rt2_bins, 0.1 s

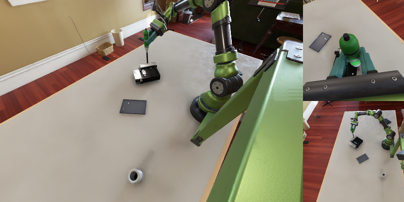R 496 -64 225, 25 78 -57, 95 -30 1, 31. Camera 28 444 537, 38 -45 -81, -76 -65 0

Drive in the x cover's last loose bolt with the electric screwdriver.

0 125 124 129 128 128 128 255
